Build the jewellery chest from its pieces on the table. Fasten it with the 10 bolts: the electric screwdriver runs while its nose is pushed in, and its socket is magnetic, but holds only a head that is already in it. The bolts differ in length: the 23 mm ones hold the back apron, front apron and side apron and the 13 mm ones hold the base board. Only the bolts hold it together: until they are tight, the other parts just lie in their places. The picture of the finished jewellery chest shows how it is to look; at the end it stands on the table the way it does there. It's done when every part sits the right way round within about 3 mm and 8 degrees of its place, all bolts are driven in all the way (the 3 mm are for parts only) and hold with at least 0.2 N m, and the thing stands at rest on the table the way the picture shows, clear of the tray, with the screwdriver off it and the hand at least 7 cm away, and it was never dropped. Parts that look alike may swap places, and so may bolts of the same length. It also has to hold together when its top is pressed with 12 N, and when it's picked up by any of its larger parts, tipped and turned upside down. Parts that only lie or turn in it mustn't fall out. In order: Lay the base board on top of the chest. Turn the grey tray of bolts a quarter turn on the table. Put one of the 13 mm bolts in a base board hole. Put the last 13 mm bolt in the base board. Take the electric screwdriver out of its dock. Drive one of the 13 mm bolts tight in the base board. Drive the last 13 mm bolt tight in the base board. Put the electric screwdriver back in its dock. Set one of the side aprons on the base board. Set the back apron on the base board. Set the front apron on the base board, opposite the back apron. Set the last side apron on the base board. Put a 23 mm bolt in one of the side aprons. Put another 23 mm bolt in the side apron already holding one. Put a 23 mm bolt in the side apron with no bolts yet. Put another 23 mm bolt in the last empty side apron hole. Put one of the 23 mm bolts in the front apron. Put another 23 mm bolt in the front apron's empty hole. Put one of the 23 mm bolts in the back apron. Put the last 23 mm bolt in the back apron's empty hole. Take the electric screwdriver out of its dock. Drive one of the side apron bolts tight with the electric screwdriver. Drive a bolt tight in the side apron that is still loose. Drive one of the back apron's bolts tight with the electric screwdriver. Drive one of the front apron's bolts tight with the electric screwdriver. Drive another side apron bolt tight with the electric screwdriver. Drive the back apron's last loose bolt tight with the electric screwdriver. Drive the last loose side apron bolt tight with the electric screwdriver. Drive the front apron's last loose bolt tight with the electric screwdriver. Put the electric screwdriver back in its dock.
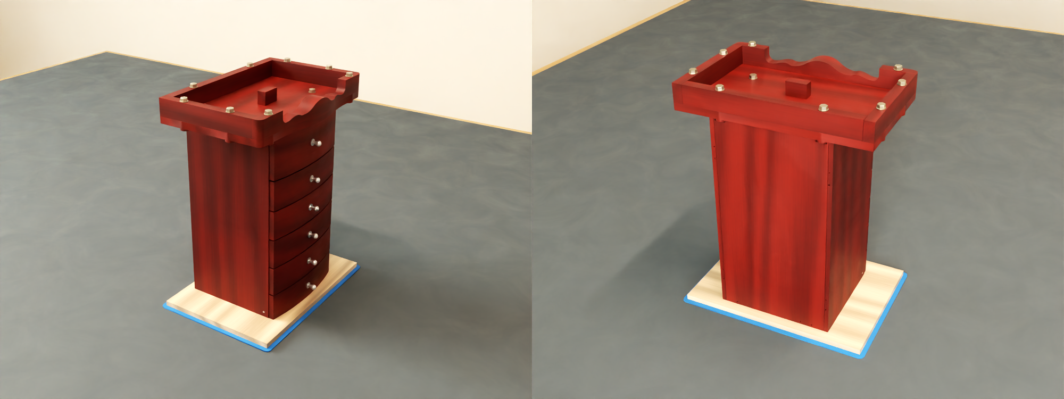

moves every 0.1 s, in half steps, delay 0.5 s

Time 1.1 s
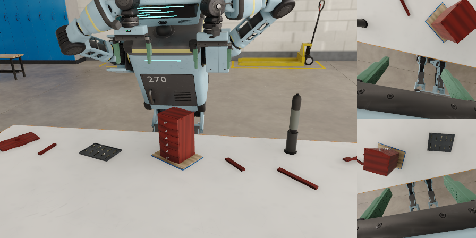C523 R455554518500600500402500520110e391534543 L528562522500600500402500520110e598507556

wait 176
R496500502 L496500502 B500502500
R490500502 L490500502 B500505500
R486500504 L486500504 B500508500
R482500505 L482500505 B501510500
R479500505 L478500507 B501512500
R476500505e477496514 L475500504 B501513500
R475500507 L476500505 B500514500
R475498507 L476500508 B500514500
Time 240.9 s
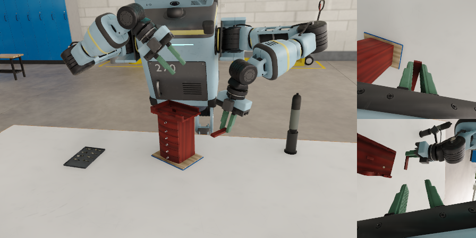C523 R498551480566574487574433492036e403549520 L535609483475597505570521432016e616536513

L484462494484550515500
L487460491481550515500
L485460492480548517500
L483460492480548517500e499492499
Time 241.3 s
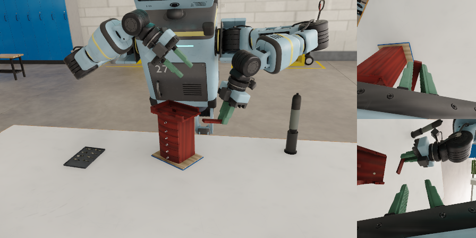C523 R504554478570570486569429486036e406552519 L532600483467594506535518408016e617534515

L483462492478548515500
L481464494477548517500
L480466493477546517500
L477464490475546515500
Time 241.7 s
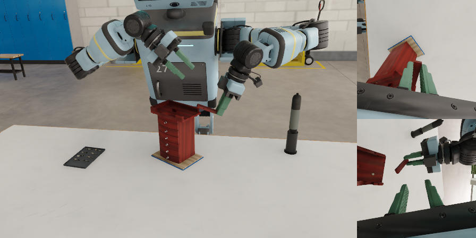C523 R505555478570570486569429486036e406553519 L529591481460591508496507400016e618535515

L475464491474546517500
L478464491474544517500
L478464491472544516500
L475466489471544517500e488496489
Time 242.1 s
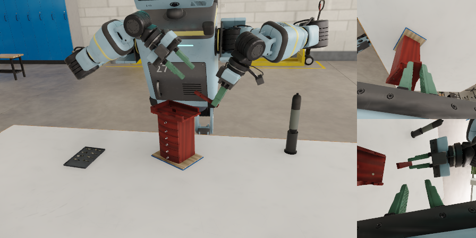C523 R505555478570570486569429486036e406553519 L525583480452587510461488409016e617534515

L473470489470542519500
L471470487470542519500
L471474487468542517500
L470476486468540517500
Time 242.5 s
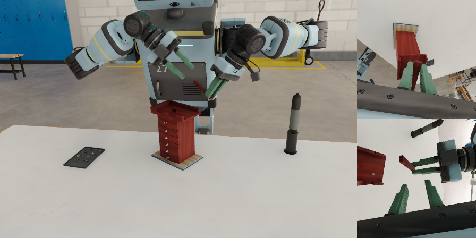C523 R505555478570570486569429486036e406553519 L520574477445583511435466432016e615535513

L472478486471536517500
L475478486472532516500
L481482488478524512500
L484484491485516508500
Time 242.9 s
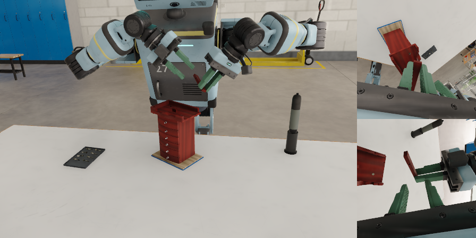C523 R505555478570570486569429486036e406553519 L514567475438577512424444466016e613535510

L488490495492508503500
hold
L500500500
L503500500500500500500
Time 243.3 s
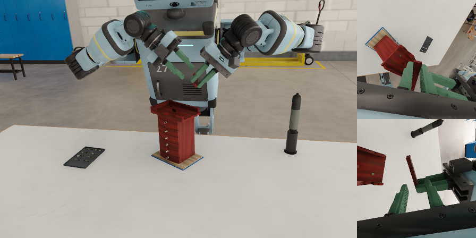C523 R505555478570570486569429486036e406553519 L508562472432572513427431502016e609537506

hold
L500500500
hold
hold
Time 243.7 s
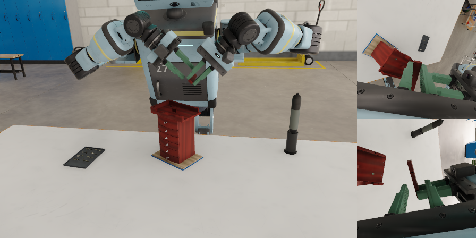C523 R505555478570570486569429486036e406553519 L506560470431571513430429513016e607537505

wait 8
R504506501
R510514504500498500500
R514516502
R514514499
R511514497
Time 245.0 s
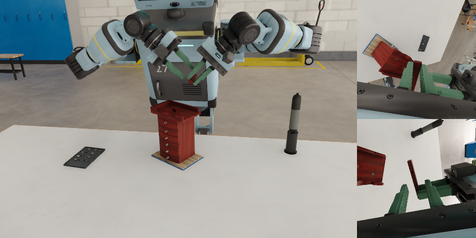C523 R505555478570570486569429486036e406553519 L506560470431571513430429513016e607537505

R508512497
R506506497
R501502499
hold
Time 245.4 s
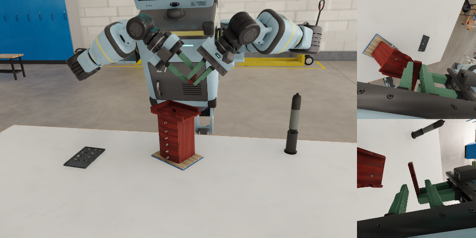C523 R507558479570570487569429487036e407554519 L506560470431571513430429513016e607537505

R500500500500500500465
hold
hold
hold
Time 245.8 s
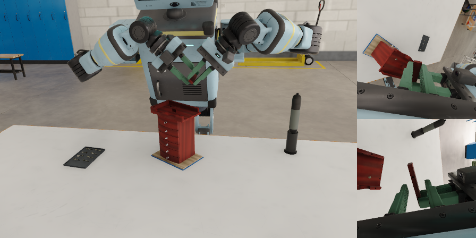C523 R509560478570570487569429487036e409555518 L506560470431571513430429513016e607537505

hold
hold
hold
hold
hold
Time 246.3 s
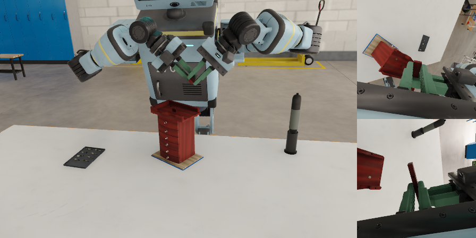C523 R509560478570570487569429487008e409555518 L506560470431571513430429513016e607537505

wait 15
L500500500499500501520
hold
L500500500500500500500
hold
hold
R500498500500500494500 L506492497e503490503
R503492500499500486500 L515480495
R503484500496500478500 L524474497503500500500
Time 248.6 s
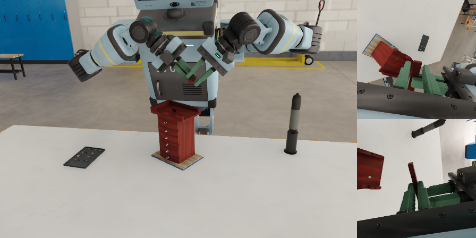C523 R509560478570570487569429487007e409555518 L506560470430571513431429513033e607537505

R504476498493500469500 L527472500506498503500
R503482500494500471500 L529484504516496503500
R503484500496500478500 L529496510529496507500
R501490499498500487500 L526512518540496509500
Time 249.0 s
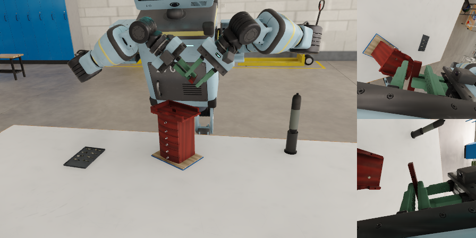C523 R509560478571569487568428487007e409556518 L506559470431571514431429513036e607536505

L525524526550494510500
L520528529553494510500e515528511
L516528528554496508500
L511528529554498508500
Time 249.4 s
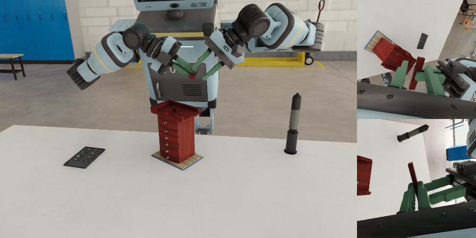C523 R509556478583553485552415490007e405564521 L512554470429569517431428508036e610536507

L510532531556500507500
L507530528553500504500
L500528524547502505500e496526499
L494524516537502504500
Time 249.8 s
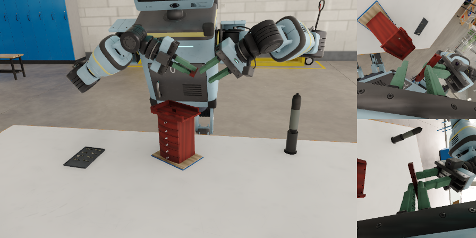C523 R510554478586548484548413491007e405566522 L518558475423554535437425478036e613542510

L489518509526502501500
L492512506516502501500
hold
hold
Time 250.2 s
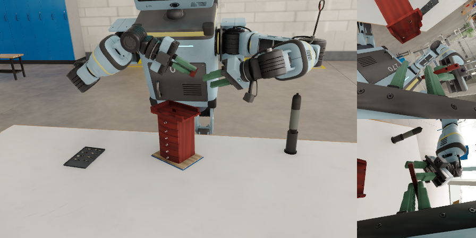C523 R510554478586549484548413491007e405566522 L520565482421531552442437448036e614549511

hold
hold
hold
hold
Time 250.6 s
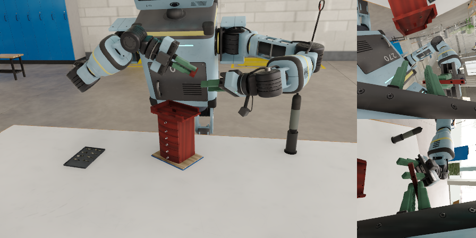C523 R510555478586549484548413491007e405566522 L518569484421517559442449437036e612553510

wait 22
R500502503496498502500 L507502501499500499504
R500508503490494508500 L522504506495500493500
R502514504482490514500 L543508512491500483500
R505518507474482520500 L567510518483498474500
R503520508469474523500 L586510518477498466504
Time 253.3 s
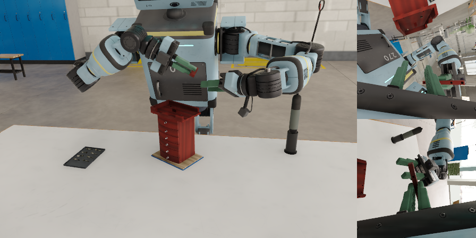C523 R510554478586549484548413491007e405566522 L518569485421517559442449437036e612553510

R503520506466470526500 L596508516474498460500e547462553
R502520504465470527500 L601510516474498457504
R500522506466468529500 L604512519472498456500
R499526507466466529500 L606514520472498456503
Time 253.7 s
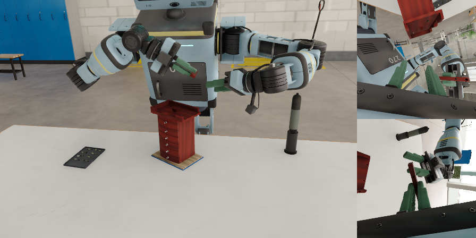C523 R510557479583553484554416503007e405565522 L525570486423527557437451440040e616552512

R499524507467464527500 L603512517472498456500
R500522506470462527500 L601512516472498456504
R500520506472460528500 L603510514471498458500
R500520506472460528500 L608512514472498459504
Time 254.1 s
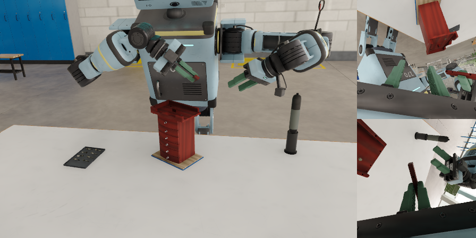C523 R510561480575565487565433537007e407560520 L547573490435560547425461447048e627544525

R500520506473458527500 L610512518472496459500
R500520506477456525500 L604512519472496459500
R499522507480456525500 L594514515474498463500e515514564
R499522507480456525500 L576516512480498471503
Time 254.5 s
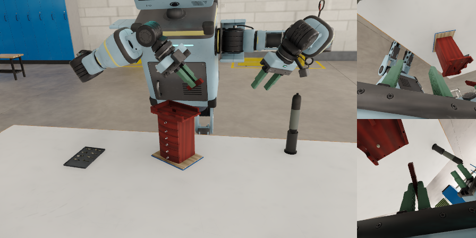C523 R510567482563577489561460569007e410555518 L570575495459586530416476452055e634542539

R500522506480454525500 L551512509488498481500
R500518503483452525500 L529506504494500489500
R497522503486452525500 L513504501
R494522503487452523500 L503502500499500499500
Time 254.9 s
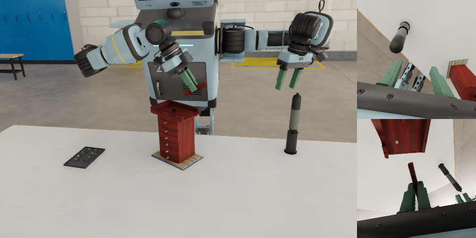C523 R510571483550586492539486591007e415550516 L593578498487599509412493452059e640543554

R495524506490452523500
R497524506490450523500
R499522504493448523500
R497520503496450523500
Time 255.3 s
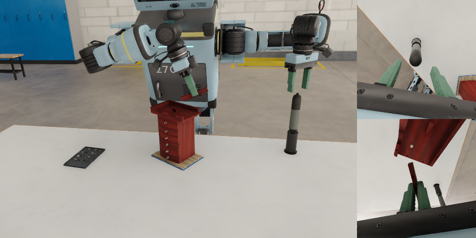C523 R510576484535594494505504600007e421547515 L603580500499600500412500452062e641545564

R496520504497450521500
R494518503498454520500
R496516502501460517500
R499516501501472511500
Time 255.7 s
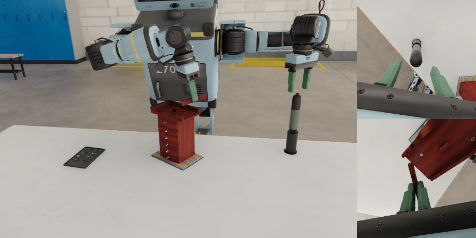C523 R509582485519598497466510594007e427545514 L603580500500600500412500452062e641545564

R499520501500486506500
R500518500
R500510500500498500500
hold
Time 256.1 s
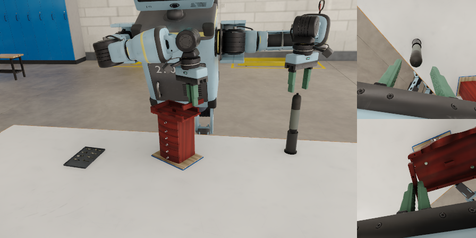C523 R508586486504600499434503575007e434543514 L603580500500600500412500452062e641545564

hold
hold
hold
hold
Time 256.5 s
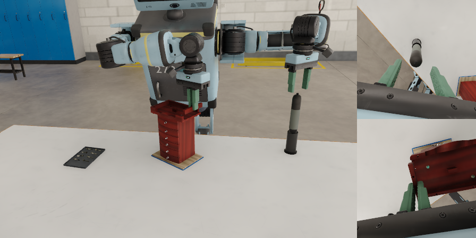C523 R508589486500600500427500568007e437544514 L603580500500600500412500452062e641545564

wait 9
R499504499
R496514502
R493520502
R494520500
R497516500
R497510500
R497506500
